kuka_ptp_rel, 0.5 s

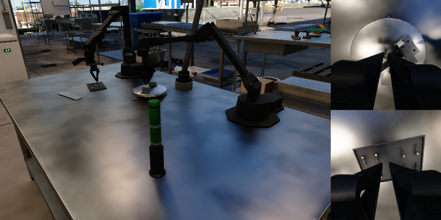R joints 12 0 127 4 54 32, 348 -396 43, -3 5 -100, 38 92 4, 12. L joints 72 41 57 0 82 -30, 228 -43 75, 0 -1 -100, -98 20 0, 8. Camera 915 945 438, -58 -71 -40, -77 64 -3

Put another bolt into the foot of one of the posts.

R: PTP_REL {A1 -0.96, A2 -1.90, A3 2.46, A4 -3.92, A5 -1.40, A6 -1.41}
L: GRIP(0.0)
